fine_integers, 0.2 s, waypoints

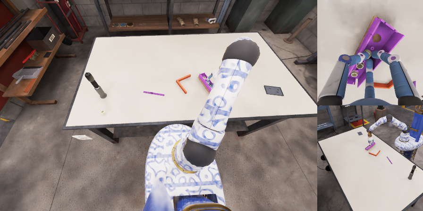R 517 -258 33, -4 12 -99, -31 94 13, 10, tips 0 -11 145, 12 5 146, -13 5 146. Base. Camera 5 148 701, 48 -2 -88, -5 -100 0
51658,-25763,3308,4923,-30784,-1970,955,0,-1145,14497,1194,521,14589,-1292,496,14583,0,0,0

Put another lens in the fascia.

51661,-25866,3783,4928,-30786,-1957,1702,0,-1606,14667,1360,780,14679,-1492,895,14783,0,3,1
